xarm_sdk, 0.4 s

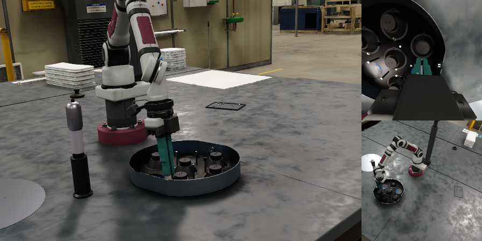R 424 -147 45, 11 2 -99, 21 -98 0, 5. Camera 1169 -741 435, -73 63 -27, 66 75 -5
arm.set_servo_cartesian([424.2, -147.5, 44.6, 179.8, -6.3, 12.1])
arm.set_gripper_position(50)

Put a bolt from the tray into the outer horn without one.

arm.set_servo_cartesian([421.4, -148.2, 30.2, 179.7, -6.4, 12.0])
arm.set_gripper_position(46)
